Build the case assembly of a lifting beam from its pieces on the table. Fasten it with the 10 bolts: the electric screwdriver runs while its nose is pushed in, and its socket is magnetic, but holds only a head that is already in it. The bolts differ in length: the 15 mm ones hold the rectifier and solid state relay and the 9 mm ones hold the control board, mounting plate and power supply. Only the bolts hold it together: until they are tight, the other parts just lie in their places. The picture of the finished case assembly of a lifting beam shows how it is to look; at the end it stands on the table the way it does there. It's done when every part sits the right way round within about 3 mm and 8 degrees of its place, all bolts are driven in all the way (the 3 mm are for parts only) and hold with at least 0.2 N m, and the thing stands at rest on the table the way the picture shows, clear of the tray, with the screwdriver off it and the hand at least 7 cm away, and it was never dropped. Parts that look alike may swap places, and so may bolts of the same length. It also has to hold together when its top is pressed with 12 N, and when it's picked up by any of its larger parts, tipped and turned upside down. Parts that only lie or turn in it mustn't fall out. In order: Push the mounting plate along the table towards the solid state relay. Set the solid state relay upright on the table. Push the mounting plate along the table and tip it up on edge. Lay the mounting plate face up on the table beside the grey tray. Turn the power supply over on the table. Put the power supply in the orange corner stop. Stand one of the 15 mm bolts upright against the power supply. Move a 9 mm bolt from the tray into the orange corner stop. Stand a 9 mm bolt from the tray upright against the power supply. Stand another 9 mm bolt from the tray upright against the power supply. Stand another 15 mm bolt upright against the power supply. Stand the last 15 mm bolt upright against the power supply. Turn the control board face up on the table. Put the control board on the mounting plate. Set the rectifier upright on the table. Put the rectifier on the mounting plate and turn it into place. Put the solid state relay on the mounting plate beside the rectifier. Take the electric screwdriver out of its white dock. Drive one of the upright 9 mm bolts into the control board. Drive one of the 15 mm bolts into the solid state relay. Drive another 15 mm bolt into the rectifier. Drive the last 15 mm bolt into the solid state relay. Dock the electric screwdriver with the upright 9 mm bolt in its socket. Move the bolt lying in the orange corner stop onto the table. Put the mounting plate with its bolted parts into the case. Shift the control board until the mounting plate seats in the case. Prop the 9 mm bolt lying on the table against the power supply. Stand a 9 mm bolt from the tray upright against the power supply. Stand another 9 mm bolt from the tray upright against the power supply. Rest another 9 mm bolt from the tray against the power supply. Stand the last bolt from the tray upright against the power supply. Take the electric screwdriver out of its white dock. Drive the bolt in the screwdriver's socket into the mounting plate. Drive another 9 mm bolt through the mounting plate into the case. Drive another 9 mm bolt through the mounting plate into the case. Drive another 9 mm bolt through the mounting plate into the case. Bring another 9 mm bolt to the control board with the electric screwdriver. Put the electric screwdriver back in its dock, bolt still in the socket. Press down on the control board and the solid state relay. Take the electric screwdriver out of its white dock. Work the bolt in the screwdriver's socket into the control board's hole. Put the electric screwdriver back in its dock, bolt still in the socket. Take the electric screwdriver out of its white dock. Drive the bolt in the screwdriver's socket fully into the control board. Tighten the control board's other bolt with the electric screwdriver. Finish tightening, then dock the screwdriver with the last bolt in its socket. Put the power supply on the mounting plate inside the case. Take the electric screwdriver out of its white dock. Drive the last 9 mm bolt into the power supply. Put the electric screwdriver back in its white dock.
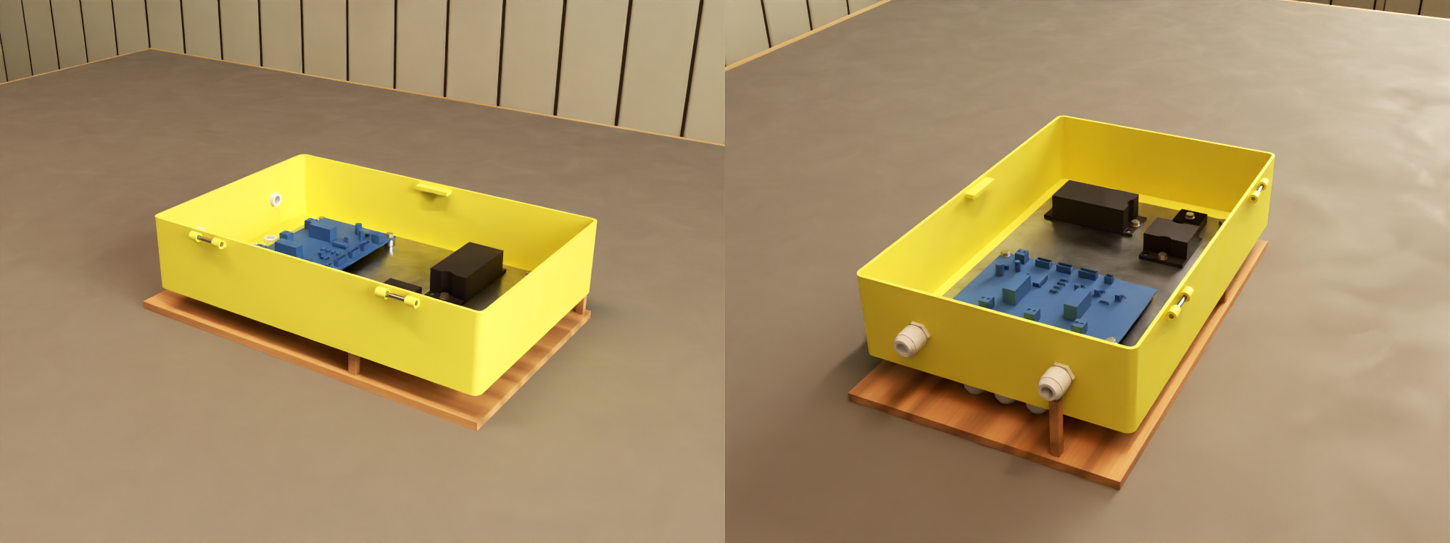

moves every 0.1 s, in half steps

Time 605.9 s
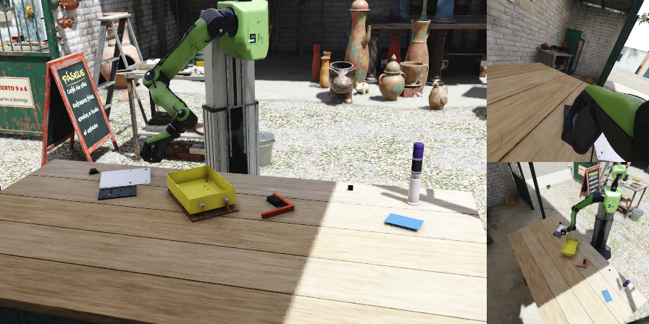C521 R409670695480593468402481507000t518541605i519553607m506545562r490544556e407607768

R532494525498526496500
R524496522499520498500
R517498518499516498500
R510498511
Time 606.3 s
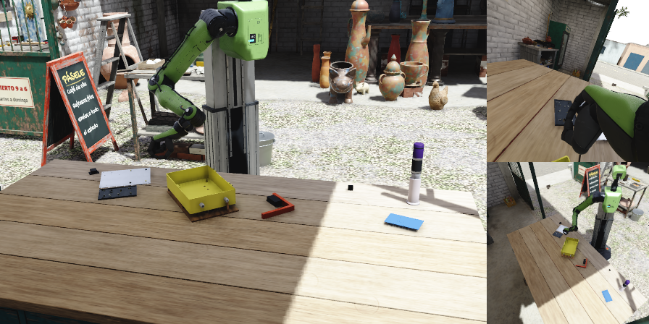C521 R414669699477593471404483522000t518541605i520553607m506545562r490544556e411611769

hold
hold
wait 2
Ri500497499 B500500502
R505498496 B500500509
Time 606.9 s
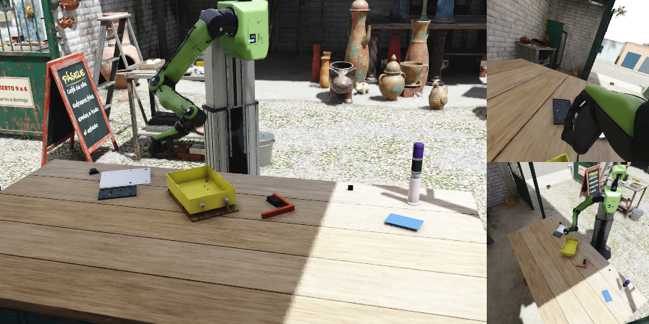C521 R414669700477593471404483523000t518541605i520553607m506545562r490544556e412612769

R515496489501496497500 B500500520
R526494481502492495500 B500500534
R535490477501490493500 B500500545
R540490477503490492500 B500500556
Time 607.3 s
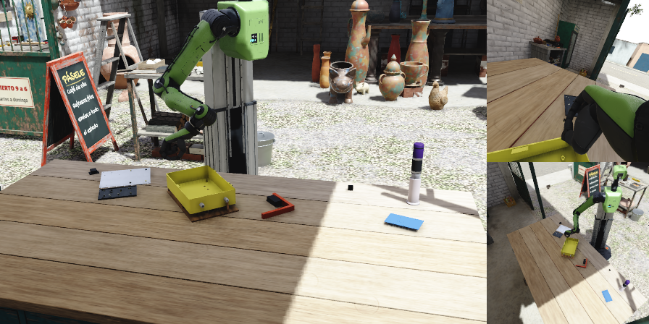C521 R430668691484594469401486510000t518541605i519553607m506545562r490544556e419613760

R539490479503490492500 B500500564
R535492486503490492500 B500500572
R531494490502490495500t502506496 B500500576
R525496493502492495500 B500500580
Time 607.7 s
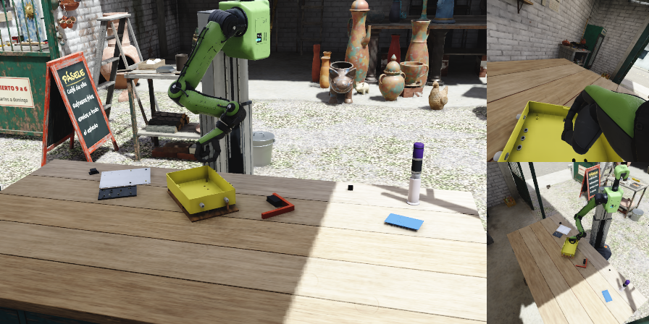C521 R467666678496595469402491483000t518541605i519553607m506545562r490544556e438615745

R520496495 B500500582
R513498498501498497500 B500500582
B500500579
R498500501 B500500574
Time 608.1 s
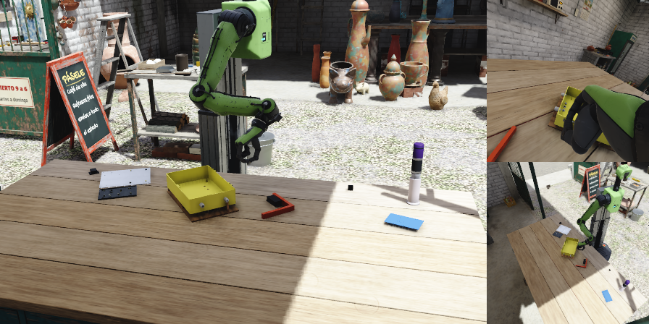C521 R505666676506595470409493459000t519541605i519553607m506545562r490544556e460615734

R489500501498502501500 B500500568
R480502500496504502500 B500500560
R473504499497506504500 B500500551
R468506498495508504500 B500500539
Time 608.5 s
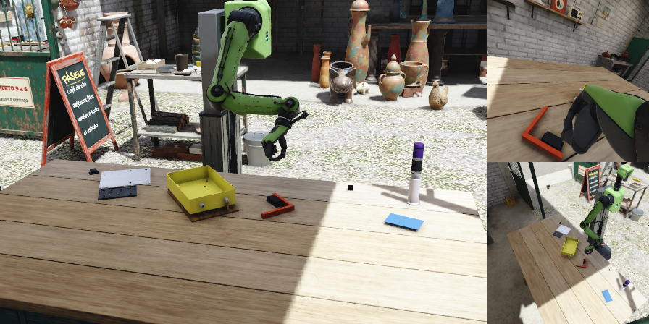C521 R529666680509595470417491446000t519541605i519553607m506545562r490544556e475614729

R462506494495510504500 B500500527
R457508494494512505500 B500500515
R455510495494512505500
R458510495493510503500t500506495
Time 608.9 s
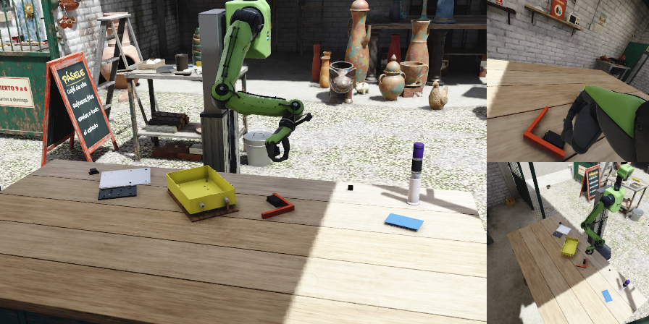C521 R528668680505594466416486448000t519541605i519553607m506545562r490544556e477613728

R468506498495508503500
R481502498
R493500499
hold
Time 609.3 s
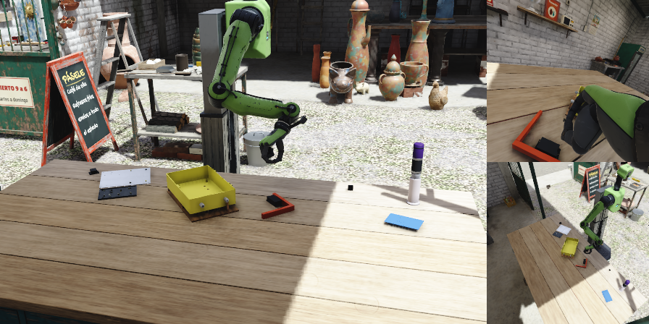C521 R523669679503593463414483452000t518541605i519553607m506545562r490544556e475612728

hold
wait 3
R500500500500500500500
Rt501506496
hold
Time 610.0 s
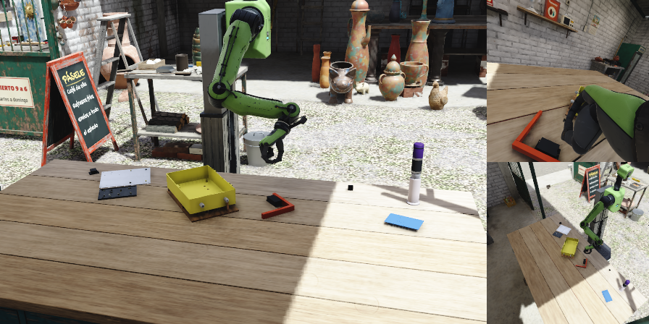C521 R523669679503593463414483452000t518541605i519553607m506545562r490544556e474612728

R501516502502500499500
R501536502505500496500
R501556502508500494500
R500568500510500493500
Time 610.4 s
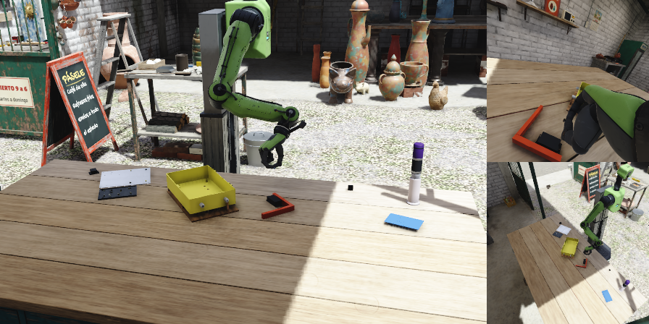C521 R523676679505594466414487451000t518541605i519553607m506545562r490544556e475614730

R500574500510500493500
R501574502510500493500
R501564502508500494500
R501554502506500495500
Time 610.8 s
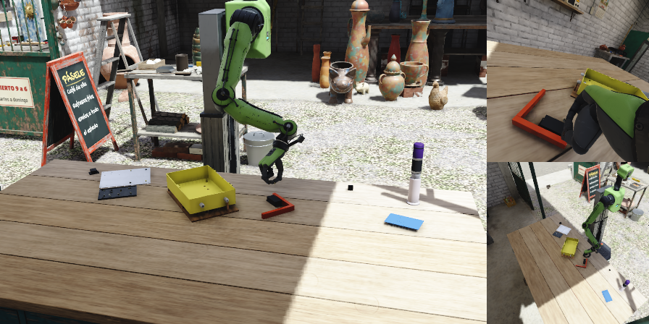C521 R523690680509596473413495451000t518541605i519553607m506545562r490544556e479619734

R500540500505500496500
R500530500503500496500
R500522500504500498500
R501518502
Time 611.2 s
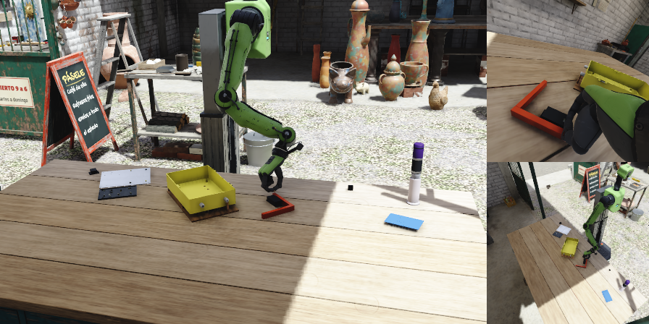C521 R523697680512596476413498451000t518541605i519553607m506545562r490544556e481621736

R501512502502502499500
hold
hold
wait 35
R501500502
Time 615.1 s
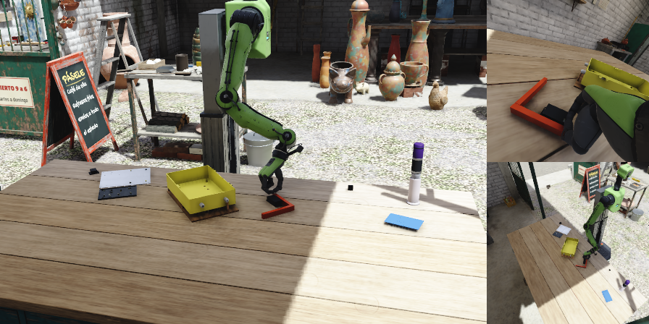C521 R523699680512597477412499452000t518541605i519553607m506545562r490544556e482621737

R502502504
R502504504
R501506502502500499500
R500506500
